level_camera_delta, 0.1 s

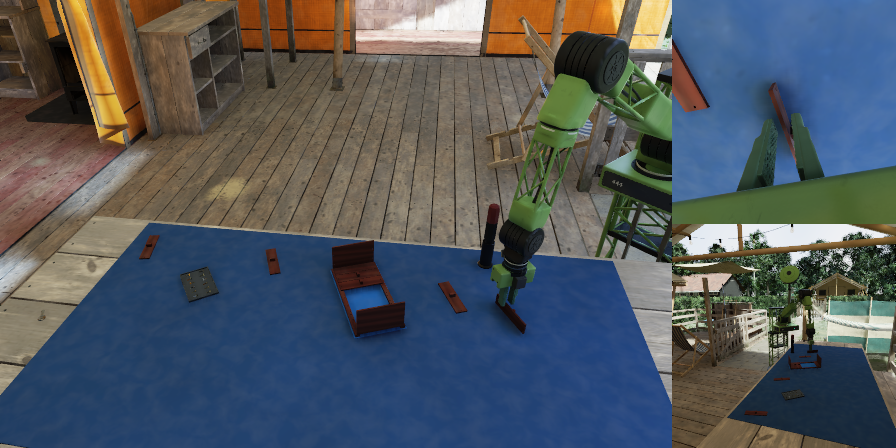R 469 1066 1141, -3 100 -2, 96 3 27, 20. Base. Camera 1097, -2 56 83, 100 3 0

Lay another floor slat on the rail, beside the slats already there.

R502490498493519507505 B500500500
